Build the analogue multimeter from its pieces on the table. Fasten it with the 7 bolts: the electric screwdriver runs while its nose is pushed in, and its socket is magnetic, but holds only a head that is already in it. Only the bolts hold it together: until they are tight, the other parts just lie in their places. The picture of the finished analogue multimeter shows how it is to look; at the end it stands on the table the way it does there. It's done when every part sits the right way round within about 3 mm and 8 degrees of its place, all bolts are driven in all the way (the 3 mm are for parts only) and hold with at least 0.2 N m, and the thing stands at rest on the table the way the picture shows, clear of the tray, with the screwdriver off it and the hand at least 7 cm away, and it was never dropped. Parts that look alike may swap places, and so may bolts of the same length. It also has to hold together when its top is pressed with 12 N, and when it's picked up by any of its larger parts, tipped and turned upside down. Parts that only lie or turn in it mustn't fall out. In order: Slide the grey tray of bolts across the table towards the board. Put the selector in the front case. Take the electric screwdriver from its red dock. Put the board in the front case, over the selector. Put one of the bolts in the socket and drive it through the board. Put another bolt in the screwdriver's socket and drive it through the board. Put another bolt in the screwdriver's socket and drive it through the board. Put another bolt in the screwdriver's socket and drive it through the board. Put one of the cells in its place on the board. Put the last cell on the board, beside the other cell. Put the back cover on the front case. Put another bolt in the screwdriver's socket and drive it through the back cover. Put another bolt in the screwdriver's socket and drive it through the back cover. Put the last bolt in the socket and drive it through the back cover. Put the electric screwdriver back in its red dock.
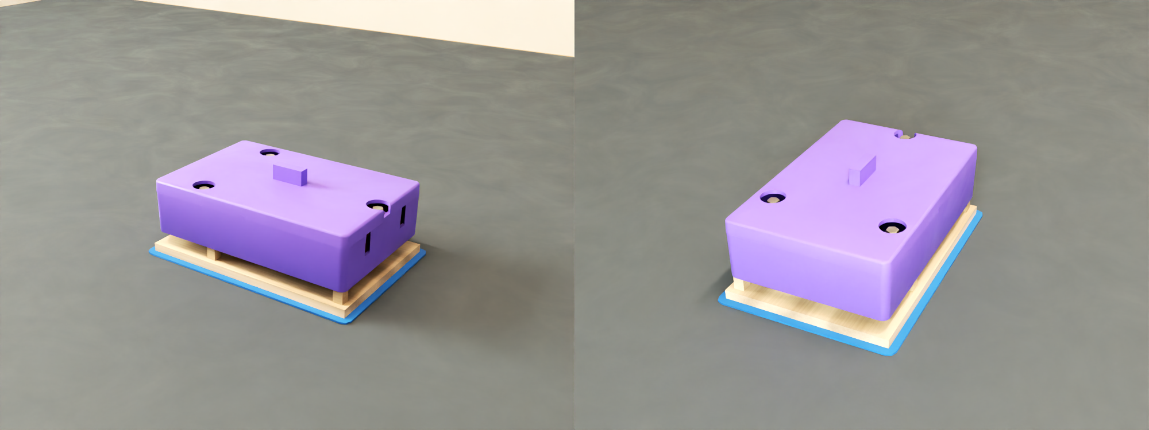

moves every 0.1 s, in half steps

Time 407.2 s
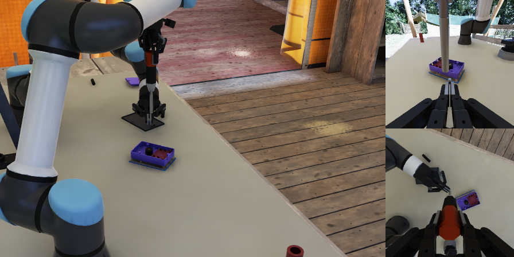C527 R471641656500600501568500426033 L469699659508527404400500492002

R493516497500502500500
R493512497500502500500
R495506498500502500500
R498506499 L500498500
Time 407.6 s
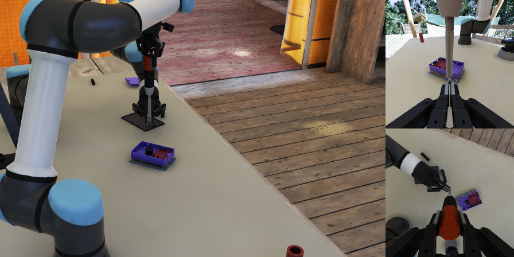C527 R469645655500600501567500425033 L469699659508527404400500492002

R500504500
R500502500
hold
hold
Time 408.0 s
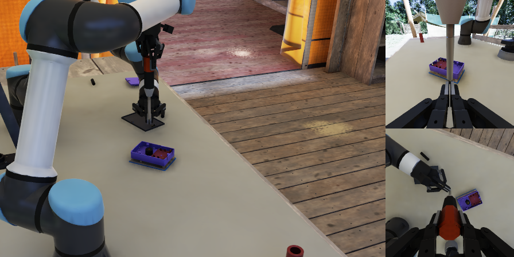C527 R469646655500600501567500425033 L469699659508527404400500492002

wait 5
R500500500
hold
R500500500
R500500500
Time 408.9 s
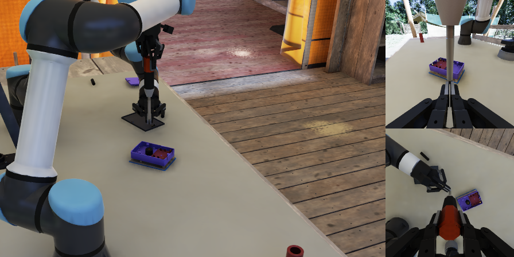C527 R469646655500600501567500425033 L469699659508527404400500492002

R500502500
hold
R500502500500506500500
R500502500500512500500
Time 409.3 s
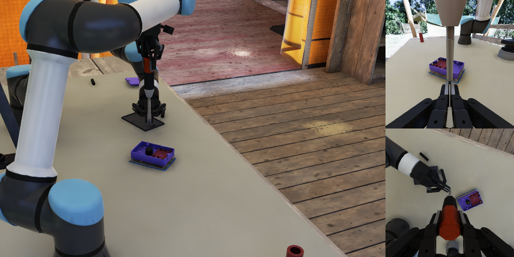C527 R469646656500600500564500423033 L469699659508527404400500492002

R500500500500516500500
R500500500500516500500 L500498500498500499500
R500500500500518500500
R500498500500518500500
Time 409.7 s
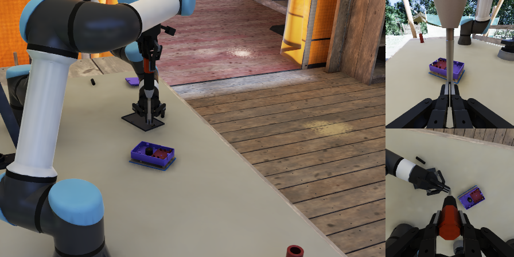C527 R469647656500600500554500416033 L469699658508526404400500492002

R500496500500512500500
hold
hold
R500498500
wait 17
L500502500500500500514
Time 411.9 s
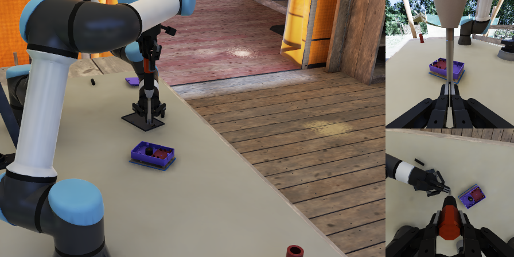C527 R469647656500600500551500414033 L469699659508526404400500492002

L500502500500500500504
hold
R500492500 L499498506
R500486500 L501498513
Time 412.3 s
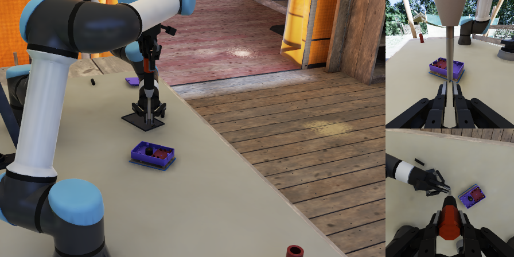C527 R469646656500600500551500414033 L469699659508526404400500492010

R504480482 L499496522509502495500
R507478455 L498496530519504491500
R511486431 L497496536528506486500
R512500414 L497496540533508486500
